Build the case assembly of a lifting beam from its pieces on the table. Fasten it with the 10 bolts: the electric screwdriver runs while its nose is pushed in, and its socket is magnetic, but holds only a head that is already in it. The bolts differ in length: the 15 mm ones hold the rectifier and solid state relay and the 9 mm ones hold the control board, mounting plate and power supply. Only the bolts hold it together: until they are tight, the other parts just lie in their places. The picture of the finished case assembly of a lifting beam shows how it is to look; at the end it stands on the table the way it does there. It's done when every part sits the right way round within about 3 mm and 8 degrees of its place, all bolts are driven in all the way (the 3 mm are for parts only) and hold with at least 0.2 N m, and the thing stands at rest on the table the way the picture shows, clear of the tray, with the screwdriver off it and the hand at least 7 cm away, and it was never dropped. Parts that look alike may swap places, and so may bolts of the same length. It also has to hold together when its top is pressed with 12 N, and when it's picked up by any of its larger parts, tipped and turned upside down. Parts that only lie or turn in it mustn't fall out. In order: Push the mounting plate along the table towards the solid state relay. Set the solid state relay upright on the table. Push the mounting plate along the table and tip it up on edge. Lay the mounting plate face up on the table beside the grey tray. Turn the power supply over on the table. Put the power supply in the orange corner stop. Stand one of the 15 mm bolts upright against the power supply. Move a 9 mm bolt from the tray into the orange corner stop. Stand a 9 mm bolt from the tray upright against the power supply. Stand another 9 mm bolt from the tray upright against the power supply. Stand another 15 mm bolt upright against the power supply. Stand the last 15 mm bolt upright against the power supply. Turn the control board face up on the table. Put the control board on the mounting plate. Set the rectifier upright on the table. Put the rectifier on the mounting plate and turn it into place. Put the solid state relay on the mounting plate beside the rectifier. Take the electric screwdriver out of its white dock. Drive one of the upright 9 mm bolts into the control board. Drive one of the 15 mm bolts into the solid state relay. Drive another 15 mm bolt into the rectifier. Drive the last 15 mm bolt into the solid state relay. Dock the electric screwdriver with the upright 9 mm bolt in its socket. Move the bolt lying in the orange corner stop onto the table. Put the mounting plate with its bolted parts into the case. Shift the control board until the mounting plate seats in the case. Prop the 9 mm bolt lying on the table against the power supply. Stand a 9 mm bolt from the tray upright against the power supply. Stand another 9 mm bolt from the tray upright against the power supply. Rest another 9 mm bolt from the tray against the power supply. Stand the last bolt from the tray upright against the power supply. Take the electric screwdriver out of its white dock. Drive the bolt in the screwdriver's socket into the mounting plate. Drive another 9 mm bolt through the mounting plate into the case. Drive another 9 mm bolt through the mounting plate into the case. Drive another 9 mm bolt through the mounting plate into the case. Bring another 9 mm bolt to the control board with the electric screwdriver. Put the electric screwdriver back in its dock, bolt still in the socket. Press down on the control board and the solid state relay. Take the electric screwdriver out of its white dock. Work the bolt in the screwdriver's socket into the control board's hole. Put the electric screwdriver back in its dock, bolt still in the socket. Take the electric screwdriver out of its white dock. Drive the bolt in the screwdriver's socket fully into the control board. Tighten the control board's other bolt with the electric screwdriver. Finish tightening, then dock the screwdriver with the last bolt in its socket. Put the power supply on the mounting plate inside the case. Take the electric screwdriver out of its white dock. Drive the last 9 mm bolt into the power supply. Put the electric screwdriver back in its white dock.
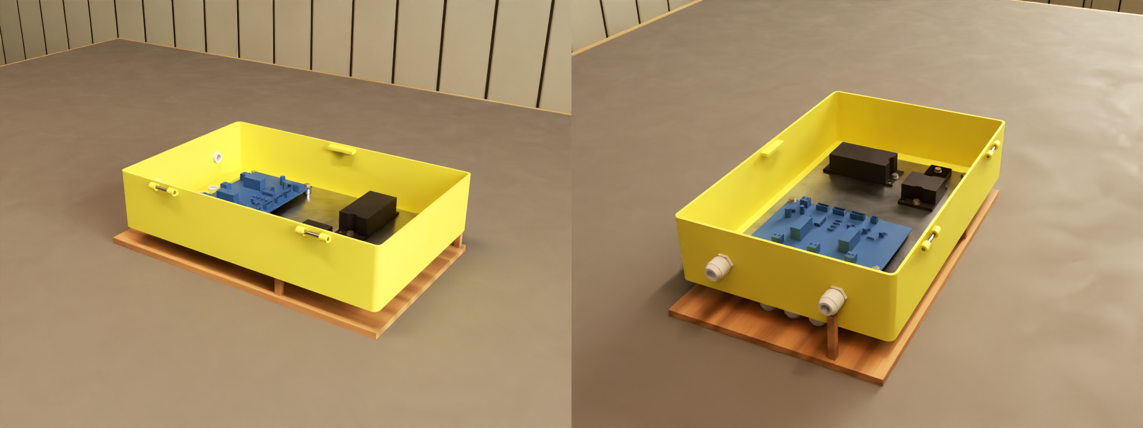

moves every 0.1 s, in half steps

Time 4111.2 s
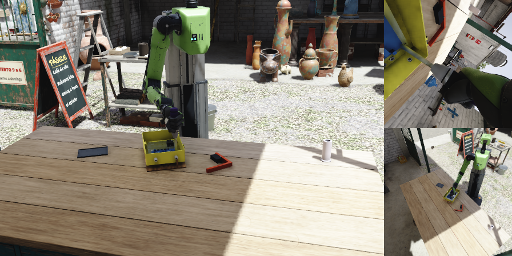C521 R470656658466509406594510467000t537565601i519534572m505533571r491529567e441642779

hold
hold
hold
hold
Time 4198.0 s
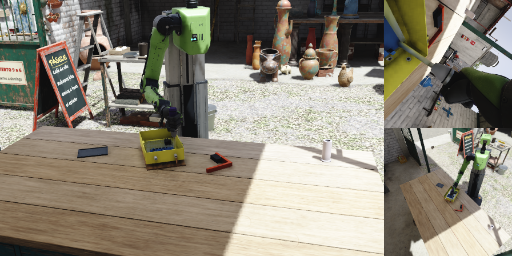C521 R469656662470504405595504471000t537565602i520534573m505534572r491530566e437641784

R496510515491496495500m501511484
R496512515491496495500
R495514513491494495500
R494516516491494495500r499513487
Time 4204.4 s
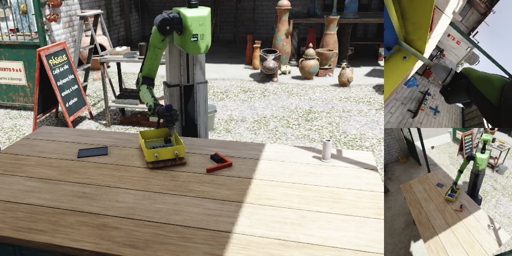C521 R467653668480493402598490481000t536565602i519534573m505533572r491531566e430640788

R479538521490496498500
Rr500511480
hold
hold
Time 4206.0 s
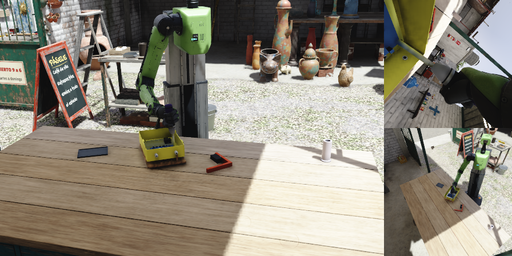C521 R467653668480493402598490481000t536565602i519534573m505533572r491531566e430640788

hold
hold
hold
hold
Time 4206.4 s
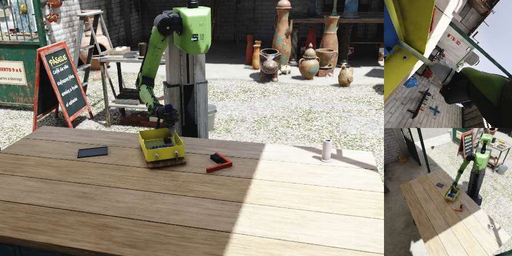C521 R467653668480493402598490481000t536565602i519534573m505533572r491531566e430640788

hold
hold
hold
Ri504511482
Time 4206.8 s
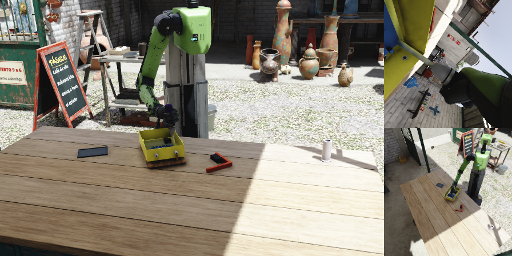C521 R467653668480493402598490481000t536565602i519534573m505533572r491531566e430640788

hold
hold
hold
Rm500511484
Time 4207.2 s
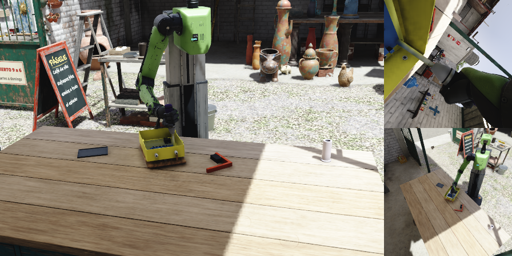C521 R467653668480493402598490481000t537565602i520534573m505533572r491531566e430640788

Ri503511482
R484538517493498499500
R487536510496500502500r499511480
R490532507499502503500
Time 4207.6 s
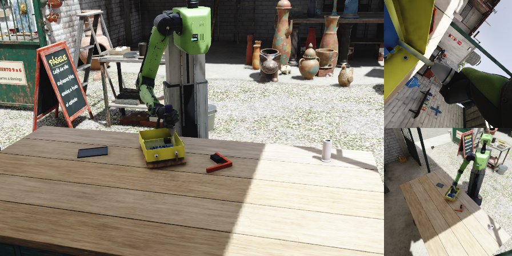C521 R467654668479495402597492479000t537565602i520534573m505533572r491530566e430640788

R494526505499502503500
R496516506497500504500t497509495
R499510503496500506500
R503508496498502505500
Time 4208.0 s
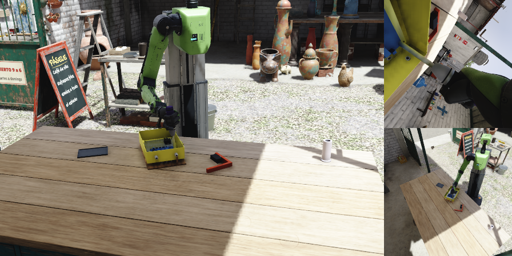C521 R467656666474501403597497474000t537565602i520534572m506533571r491529564e433641787

R504508494499502507500
R506506490502502508500i502511482m500512485
R511504486502504510500
R513502481504504509500
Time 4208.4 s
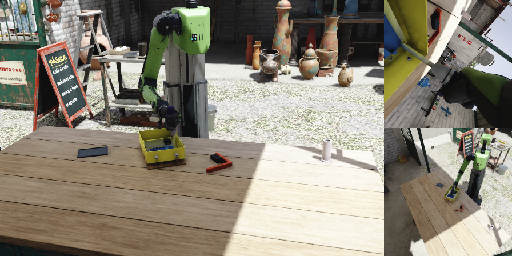C521 R468656665472504404596502472000t537565602i520534572m506532571r491528563e435641786

R514502478504504509500t496508495
R512500479504504509500r499513484
R510500484503502507500t497508494m500513486
R506498488500500504500r499513484
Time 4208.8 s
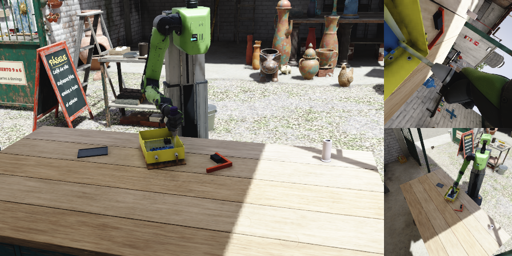C521 R470656663468508406595510469000t537566602i520534572m506533571r491529563e438642784

Rt497508495
R502500490
Rr499513485
hold
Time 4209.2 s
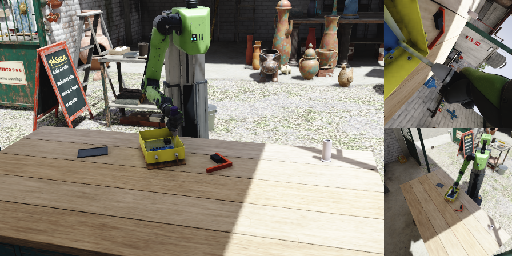C521 R470656662468509406594510468000t537566601i520534572m506533571r491529563e439642784

hold
Rt497507496r499513486
hold
R503500492496498500500
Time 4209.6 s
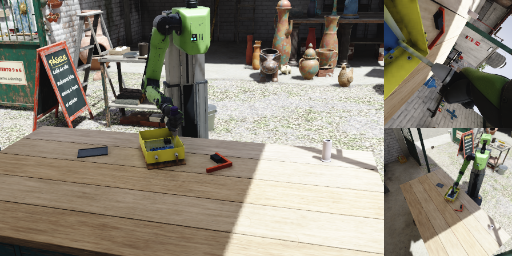C521 R470656662468508406594510468000t537566601i520534572m506533571r491529564e439642783

Ri502511483
Rm499513486r499513486
Rr499513487
hold
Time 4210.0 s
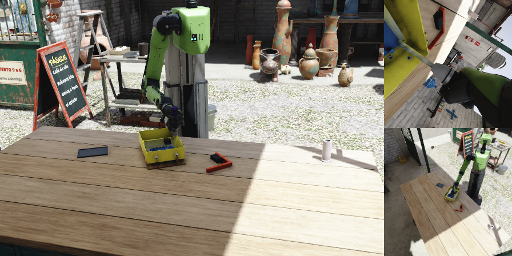C521 R470656663468508406594510469000t537565602i520534572m505533571r491529564e439642784

hold
Rr499513487
hold
Rm500513486r498514488
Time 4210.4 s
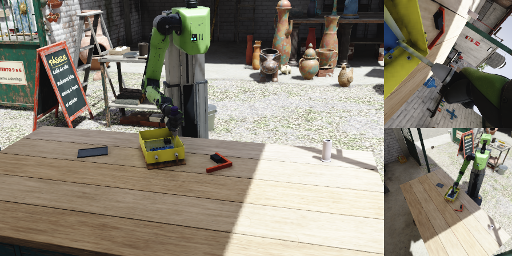C521 R470656662468508406594510469000t537565602i520534572m505533571r491529564e439642784

Rt496507496
hold
hold
hold
